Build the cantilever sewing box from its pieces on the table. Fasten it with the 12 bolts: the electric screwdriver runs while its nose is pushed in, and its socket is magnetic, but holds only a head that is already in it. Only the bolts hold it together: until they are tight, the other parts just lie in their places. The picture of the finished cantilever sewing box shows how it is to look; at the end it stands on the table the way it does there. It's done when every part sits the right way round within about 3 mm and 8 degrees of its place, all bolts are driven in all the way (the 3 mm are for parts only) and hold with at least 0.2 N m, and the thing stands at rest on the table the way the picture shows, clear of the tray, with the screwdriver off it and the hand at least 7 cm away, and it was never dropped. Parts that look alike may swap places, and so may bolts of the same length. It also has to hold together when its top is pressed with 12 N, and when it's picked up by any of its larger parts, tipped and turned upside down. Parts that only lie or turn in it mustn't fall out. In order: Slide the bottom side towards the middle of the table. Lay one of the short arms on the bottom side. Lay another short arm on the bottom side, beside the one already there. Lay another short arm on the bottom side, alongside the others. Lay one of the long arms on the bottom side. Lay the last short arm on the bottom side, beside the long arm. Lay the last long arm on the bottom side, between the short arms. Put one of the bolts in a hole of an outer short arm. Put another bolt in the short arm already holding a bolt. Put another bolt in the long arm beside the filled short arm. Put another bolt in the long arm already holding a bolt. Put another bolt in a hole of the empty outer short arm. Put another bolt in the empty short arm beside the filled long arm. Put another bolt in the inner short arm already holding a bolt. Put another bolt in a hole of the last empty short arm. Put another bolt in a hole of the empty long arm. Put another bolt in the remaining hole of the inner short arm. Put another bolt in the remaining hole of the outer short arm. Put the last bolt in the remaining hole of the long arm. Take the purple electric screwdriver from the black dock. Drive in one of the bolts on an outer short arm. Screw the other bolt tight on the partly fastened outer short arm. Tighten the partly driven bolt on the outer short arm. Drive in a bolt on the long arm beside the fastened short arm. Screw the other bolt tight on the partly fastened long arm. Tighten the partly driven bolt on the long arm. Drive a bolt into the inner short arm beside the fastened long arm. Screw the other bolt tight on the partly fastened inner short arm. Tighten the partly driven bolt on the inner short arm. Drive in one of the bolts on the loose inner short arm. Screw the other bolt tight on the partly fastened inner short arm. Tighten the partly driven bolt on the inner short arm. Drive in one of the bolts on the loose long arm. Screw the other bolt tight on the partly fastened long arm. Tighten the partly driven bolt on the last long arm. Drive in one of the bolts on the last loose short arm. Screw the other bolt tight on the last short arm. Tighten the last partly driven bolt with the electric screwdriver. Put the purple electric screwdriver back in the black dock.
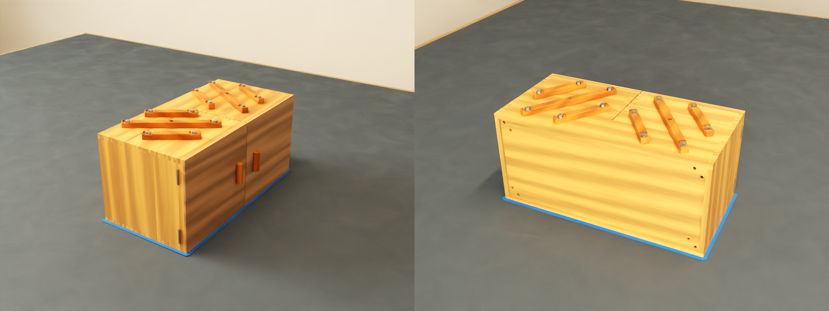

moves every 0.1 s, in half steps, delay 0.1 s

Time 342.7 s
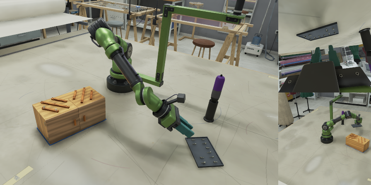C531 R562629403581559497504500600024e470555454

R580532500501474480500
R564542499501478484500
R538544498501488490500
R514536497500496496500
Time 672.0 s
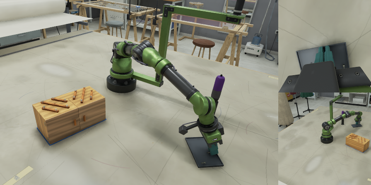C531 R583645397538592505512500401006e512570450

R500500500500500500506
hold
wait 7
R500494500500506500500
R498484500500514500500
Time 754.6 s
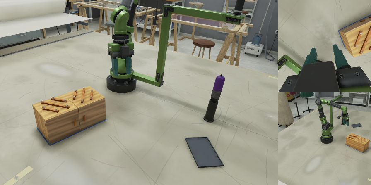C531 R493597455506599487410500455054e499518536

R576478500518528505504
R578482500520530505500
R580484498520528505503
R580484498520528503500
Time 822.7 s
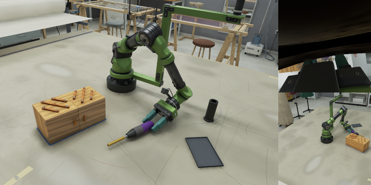C531 R521644426430542443563500422049e518555460

hold
hold
hold
R500500500500500500497
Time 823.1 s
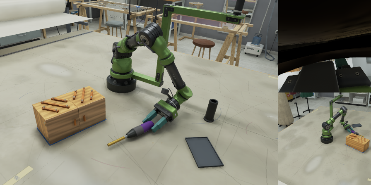C531 R522644426430542443563499422046e518555460

hold
R500500500500500500497
hold
R500500500500500500497
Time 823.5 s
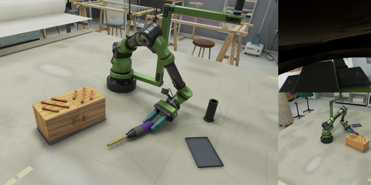C531 R522644426430542443563499422040e518555460

hold
R500500500500500500497
hold
hold
R502500500500500500496
R502500500500500500508
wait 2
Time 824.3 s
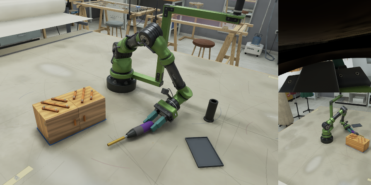C531 R522644426429542443563500422037e518555460

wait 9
R500498500
R500496500
R498490498
R496486498
R496482498
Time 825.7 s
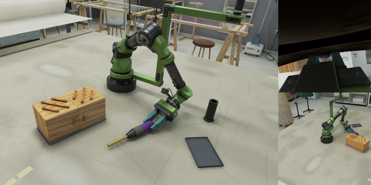C531 R521643426430543443563500422037e517555460

R498482500
R498484498
R498484498
R498484498
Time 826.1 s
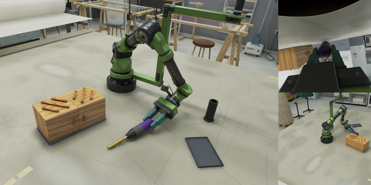C531 R521640426430543443563500422037e516552461

R500484498e492494500
R500488498
R500492498
R500494498498500504500
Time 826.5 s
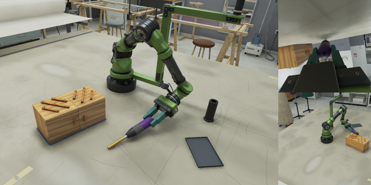C531 R521637426430543443563500422037e514550461

hold
hold
hold
hold
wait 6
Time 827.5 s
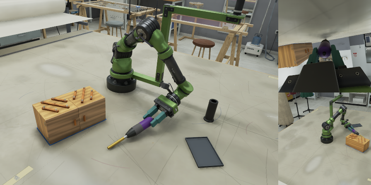C531 R521637425429542443563500422037e515550462

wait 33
R498494500
R498490500
R496484500
R496482498
R496480496
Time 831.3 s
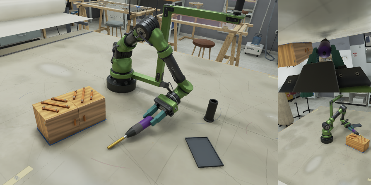C531 R520635425429542443563500422037e514549462

R496480494
R496480494
R494482494500500500500
R494480496
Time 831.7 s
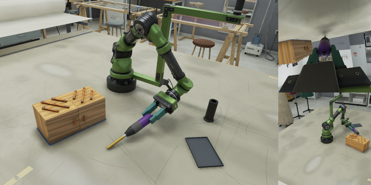C531 R519631424429542443563500422037e512546464

R494480498
R496484496
R496488496
R498488498
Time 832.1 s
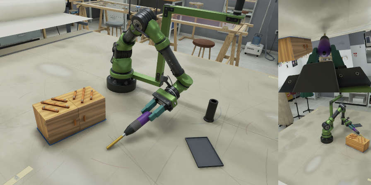C531 R518628424430543444563500422037e510543466

R500490500
R500494500498500502500
hold
hold
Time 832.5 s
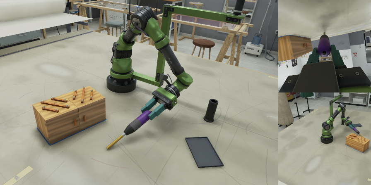C531 R518626423430543443563500422037e509542466

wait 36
R500498500498500500490
hold
hold
hold
hold
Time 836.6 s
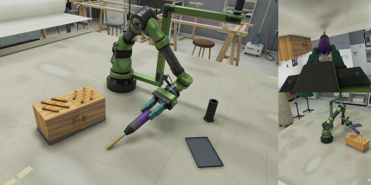C531 R518626423430542443563500422037e509542466

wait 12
R498494500502498498500
R496484498506498494500
R494472492511500487500
R487462487515502481500
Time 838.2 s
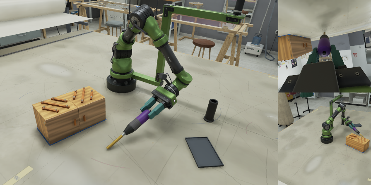C531 R517625423431545443563500423037e507540467

R483456485517500479500
R479454485517498479500e430460534
R477454483517500477500
R475454481519502477500
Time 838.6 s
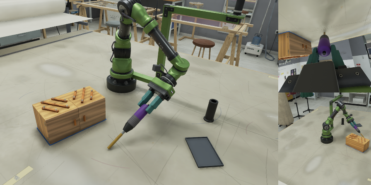C531 R514616420440563451563500423037e493531474

R475456479517500479500
R473458477517500479500
R471462477517500479500
R469466476517500479500
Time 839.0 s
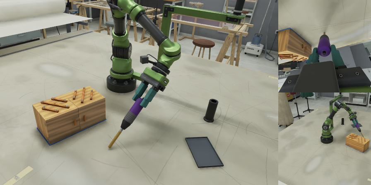C531 R509607416453579461563500422037e482526481

R467470476517500479500
R467472476519500477500
R469474474519500477500
R467478472517500477500
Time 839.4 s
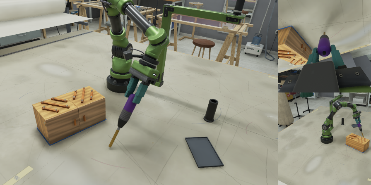C531 R502601411468591473563500422037e474525484

R466482470517500477500
R464484468519500477500
R466488470519500479500
R467492472517500479500
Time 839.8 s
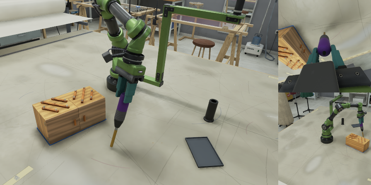C531 R495597404485598487563499422037e467530479

R473496477513500481500
R479498483509500488500
R488498491506500494500
hold
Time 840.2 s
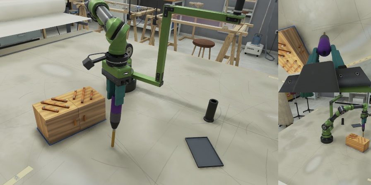C531 R489596399498600498563499422037e463536473

R500498500
R502498500500500498500
hold
R500498500
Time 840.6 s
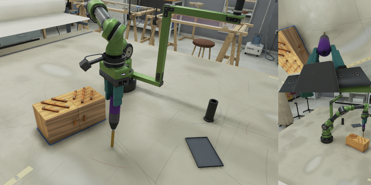C531 R488596399500600499563499422037e463536473

R500498500502500500500
hold
R500498500
hold
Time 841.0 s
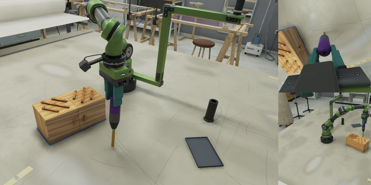C531 R488596399500600500563500422037e463537472

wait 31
R500500500
R498502500
R498502500
R498502500
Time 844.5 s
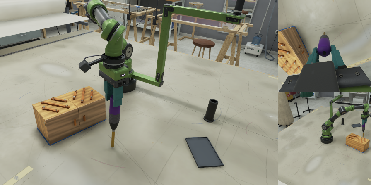C531 R488597399500600500563499422037e462537472

R500504500
hold
R502500500
hold
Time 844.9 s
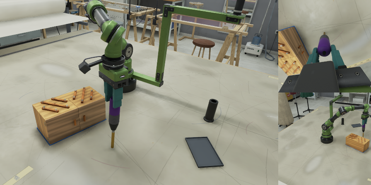C531 R488598399500600500563500422037e462537472

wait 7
R500498500500500500509
hold
hold
hold
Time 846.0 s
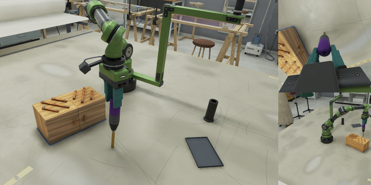C531 R488598399500600500563500422037e462537472

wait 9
R500500500e494506498
R500502500
R498506500
R498508500
R496510498
